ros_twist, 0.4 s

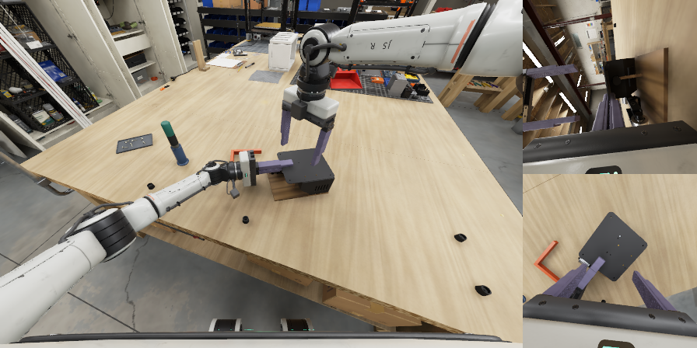R 551 -114 172, 0 0 -100, -76 -65 0, 109. L 577 -96 87, 17 -99 0, 1 0 -100, 2. Base. Head 0 48. Camera 149 0 513, 67 0 -74, 0 -100 0

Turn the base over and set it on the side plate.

right_twist: {linear: {x: 0.000, y: 0.000, z: 0.000}, angular: {x: 0.00, y: 0.00, z: 0.00}}
right_gripper: {position: 0.109}
left_twist: {linear: {x: 0.003, y: 0.000, z: -0.008}, angular: {x: -0.02, y: 0.00, z: 0.02}}
left_gripper: {position: 0.000}
cmd_vel: {linear: {x: 0.000, y: 0.000}, angular: {z: 0.000}}
head: {pan: 0.00, tilt: 0.00}
